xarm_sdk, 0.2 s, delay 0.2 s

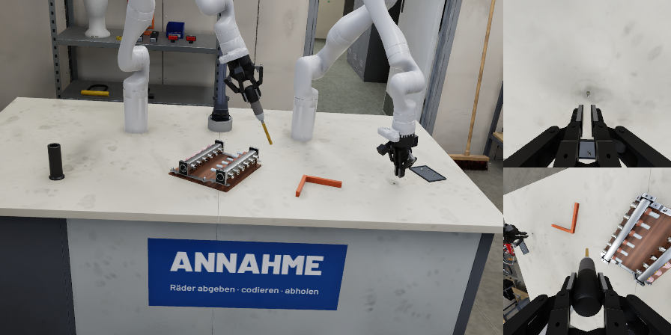R 404 92 1041, 0 41 -91, -6 -91 -41, 31. L 451 610 815, -6 13 -99, -91 -41 0, 11. Camera 2093 -18 1566, -90 7 -42, 4 100 7
right.set_servo_cartesian([404.1, 91.9, 1041.0, -155.6, 1.5, -3.1])
right.set_gripper_position(312)
left.set_servo_cartesian([451.4, 610.4, 815.1, 179.9, 8.0, -65.9])
left.set_gripper_position(109)

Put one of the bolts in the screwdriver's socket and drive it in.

right.set_servo_cartesian([404.1, 91.7, 1042.0, -155.5, 1.5, -3.1])
right.set_gripper_position(6)
left.set_servo_cartesian([451.1, 610.7, 809.6, 180.1, 7.9, -65.8])
